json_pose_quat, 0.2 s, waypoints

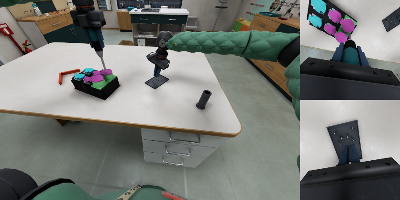R 763 43 56, 2 17 -98, 58 80 15, 8. L 638 310 275, 0 0 -100, 0 -100 0, 36. Base. Camera 143 12 458, 69 8 -72, 12 -99 0
{"right": {"position": [0.763, 0.043, 0.056], "rotation": [0.018, -0.307, -0.948, -0.086], "gripper": 0.008}, "left": {"position": [0.638, 0.310, 0.275], "rotation": [0.001, 1.000, 0.000, -0.001], "gripper": 0.036}, "base": [0.000, 0.000, 0.000]}

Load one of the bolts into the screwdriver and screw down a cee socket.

{"right": {"position": [0.785, 0.039, 0.040], "rotation": [0.003, -0.253, -0.967, -0.018], "gripper": 0.009}, "left": {"position": [0.637, 0.311, 0.276], "gripper": 0.030}}
